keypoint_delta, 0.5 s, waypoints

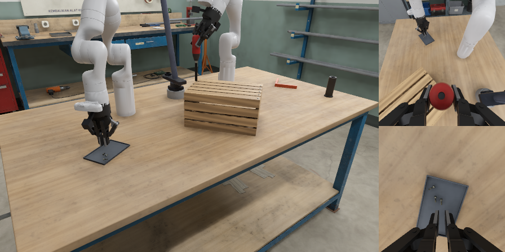R -308 476 859, 0 100 0, -98 0 18, 11. L 34 190 1230, -51 81 -29, -50 0 87, 37. Camera 534, 0 44 90, 100 0 0

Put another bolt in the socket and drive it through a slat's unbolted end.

R500500500500499500500499500 L501505501505500492495500509
